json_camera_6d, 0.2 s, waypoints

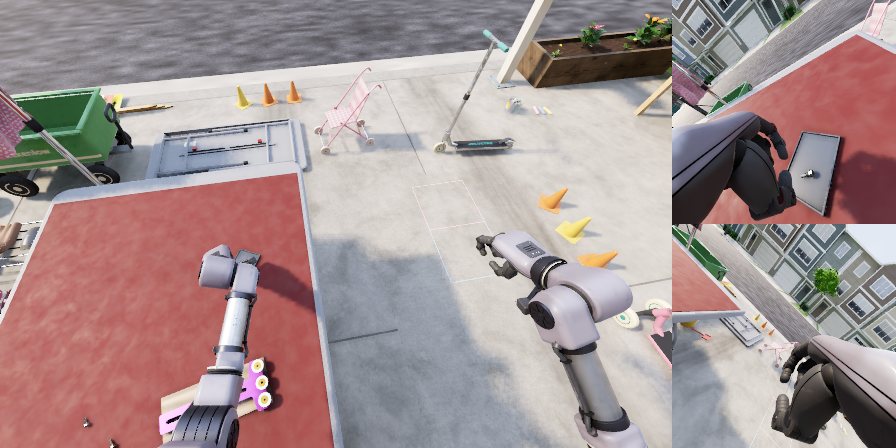R 358 81 657, 0 29 96, -35 -90 28, 6, tips 16 31 108, 22 61 109, 5 43 74, -11 40 66, -27 38 60. L -324 135 869, 0 53 85, 54 71 -45, 6, tips 15 -31 108, 22 -61 109, 5 -44 74, -11 -40 66, -27 -37 59. Base. Head 0 58. Camera 1627, 0 -53 -85
{"right": {"position": [0.358, 0.081, 0.657], "rotation": [-0.938, 0.331, -0.104, -0.347, -0.897, 0.276], "gripper": 0.006, "thumb": [0.016, 0.031, 0.108], "index": [0.022, 0.061, 0.109], "middle": [0.005, 0.043, 0.074], "ring": [-0.011, 0.040, 0.066], "little": [-0.027, 0.038, 0.060]}, "left": {"position": [-0.324, 0.135, 0.869], "rotation": [0.842, -0.459, 0.283, 0.539, 0.713, -0.448], "gripper": 0.006, "thumb": [0.015, -0.031, 0.108], "index": [0.022, -0.061, 0.109], "middle": [0.005, -0.044, 0.074], "ring": [-0.011, -0.040, 0.066], "little": [-0.027, -0.037, 0.059]}, "base": [0.000, 0.000, 0.000], "head": [-0.001, 1.012]}

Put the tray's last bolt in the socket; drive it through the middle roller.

{"right": {"position": [0.358, 0.082, 0.657], "rotation": [-0.938, 0.331, -0.104, -0.347, -0.897, 0.276], "gripper": 0.006, "thumb": [0.016, 0.031, 0.108], "index": [0.022, 0.061, 0.109], "middle": [0.005, 0.043, 0.074], "ring": [-0.011, 0.040, 0.066], "little": [-0.027, 0.037, 0.060]}, "left": {"position": [-0.323, 0.146, 0.890], "rotation": [0.823, -0.483, 0.299, 0.568, 0.697, -0.438], "gripper": 0.006, "thumb": [0.015, -0.031, 0.108], "index": [0.022, -0.061, 0.110], "middle": [0.005, -0.044, 0.074], "ring": [-0.011, -0.040, 0.066], "little": [-0.027, -0.038, 0.059]}, "base": [0.000, 0.000, 0.000], "head": [0.001, 1.012]}
